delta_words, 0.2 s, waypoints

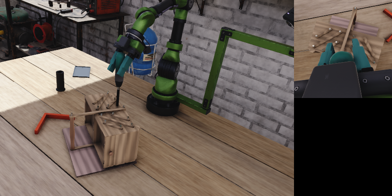R -65 395 883, -38 79 -48, -78 0 63, 37. Camera 708, 6 49 87, 99 -12 0

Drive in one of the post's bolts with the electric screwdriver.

R up 10 tipaway 0 close 10
